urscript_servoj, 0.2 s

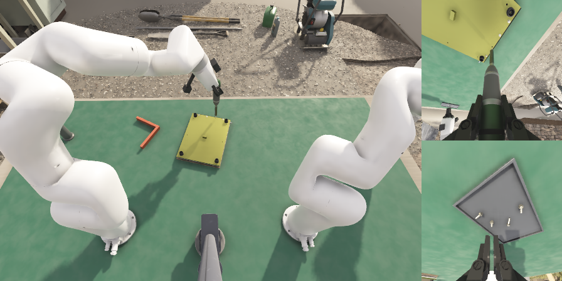R joints -28 32 -26 105 13 69 -10, 354 -692 56, -24 28 -93, -76 -64 0, 5. L joints 7 15 28 111 17 36 128, 542 -35 214, 13 -44 -89, 96 30 0, 29. Camera -90 -1 795, 55 -1 -84, -2 -100 0
servoj([-0.4939, 0.5605, -0.4468, 1.8257, 0.2236, 1.2034, -0.1778]) # right
rq_move(240) # right
servoj([0.1170, 0.2632, 0.4932, 1.9298, 0.3016, 0.6327, 2.2290]) # left
rq_move(171) # left

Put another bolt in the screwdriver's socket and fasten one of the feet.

servoj([-0.4964, 0.5663, -0.4462, 1.8301, 0.2296, 1.1945, -0.1752]) # right
rq_move(233) # right
servoj([0.1151, 0.2626, 0.4935, 1.9335, 0.3045, 0.6300, 2.2246]) # left
rq_move(254) # left
